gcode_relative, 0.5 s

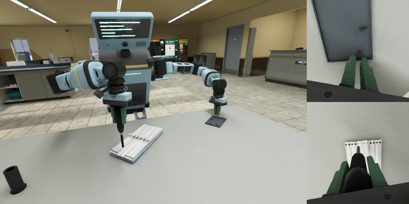R 581 -89 202, 5 -3 -100, -58 -81 0, 34. L 334 586 35, 2 1 -100, -96 -29 -2, 10. Base. Camera 1173 -84 474, -92 23 -32, 25 97 -4

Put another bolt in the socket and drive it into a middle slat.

T1 G91 G1 X0.0 Y0.0 Z0.0 A0.0 B0.0 C0.0 S0.2
T2 G91 G1 X2.1 Y-6.3 Z-12.6 A5.1 B1.6 C-0.4 S10.0
